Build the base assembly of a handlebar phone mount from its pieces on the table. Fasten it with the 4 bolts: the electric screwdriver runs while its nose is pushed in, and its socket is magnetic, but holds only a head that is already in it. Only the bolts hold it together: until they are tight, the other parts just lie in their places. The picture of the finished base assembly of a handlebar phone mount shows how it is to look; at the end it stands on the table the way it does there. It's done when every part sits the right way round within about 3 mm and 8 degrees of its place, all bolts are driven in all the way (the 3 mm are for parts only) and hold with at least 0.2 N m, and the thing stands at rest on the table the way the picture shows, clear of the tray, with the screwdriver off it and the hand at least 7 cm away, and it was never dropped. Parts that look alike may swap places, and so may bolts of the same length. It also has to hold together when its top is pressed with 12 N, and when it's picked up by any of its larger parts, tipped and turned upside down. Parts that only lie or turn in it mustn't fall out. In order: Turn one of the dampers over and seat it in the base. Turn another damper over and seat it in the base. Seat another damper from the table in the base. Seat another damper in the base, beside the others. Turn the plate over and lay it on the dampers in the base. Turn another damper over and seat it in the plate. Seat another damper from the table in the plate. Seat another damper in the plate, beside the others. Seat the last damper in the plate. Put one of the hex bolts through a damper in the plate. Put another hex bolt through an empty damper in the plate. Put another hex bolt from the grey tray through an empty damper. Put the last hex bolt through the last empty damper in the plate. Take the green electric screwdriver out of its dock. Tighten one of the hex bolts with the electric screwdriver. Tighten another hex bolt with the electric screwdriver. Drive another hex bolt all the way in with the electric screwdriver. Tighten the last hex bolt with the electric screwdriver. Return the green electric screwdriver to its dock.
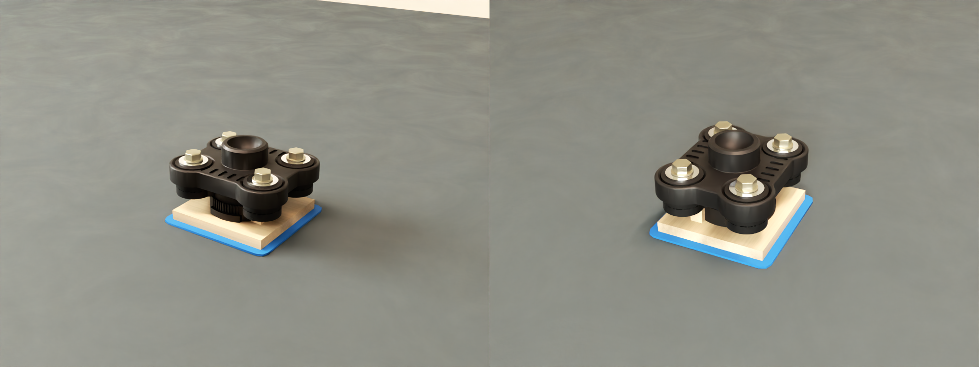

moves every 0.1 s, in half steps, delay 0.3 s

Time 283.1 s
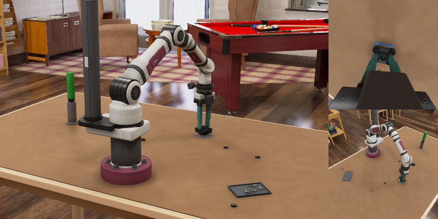C517 R540666752498600500419499442028

R475462492506492513500
R458466486511486518503
R449478483513482523500
R444486484516480528500
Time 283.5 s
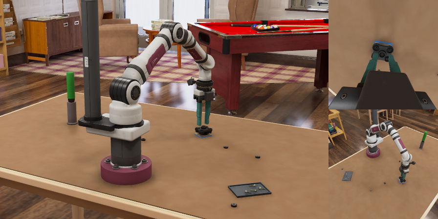C517 R539661752496600501419497441028

R442490485516480528496
R442492485516480528500
R442496485516480528500
R442498483516480528500
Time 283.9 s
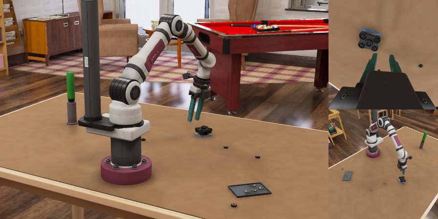C517 R528657749478597510429492430031

R443500481516480528500
R443502481516480528500
R444504484516480528500
R444504484516480528500
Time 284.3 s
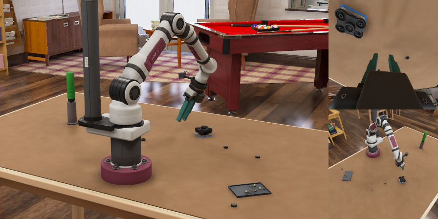C517 R514656745455588517444488418027

R442506485516480528500
R442508485516480528500
R442510483516480528500
R444512484516480528500
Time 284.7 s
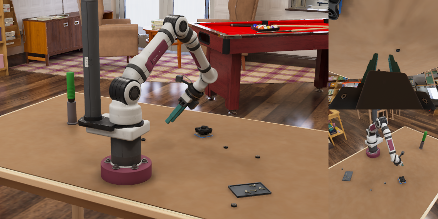C517 R501658742436575519459488409027

R444516484517480526500
R446518485515482526500
R451522484513484523500
R458526486512484521500
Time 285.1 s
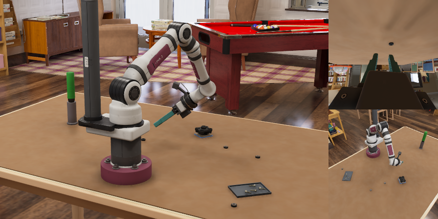C517 R490660740422560517473492404027

R466528489511486518500
R473530491506490513500
R483526494504496508500
R492520498
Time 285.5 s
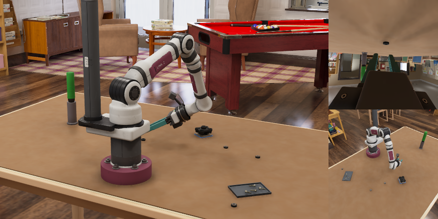C517 R480665737411544512486499401027

hold
hold
R500500500
hold
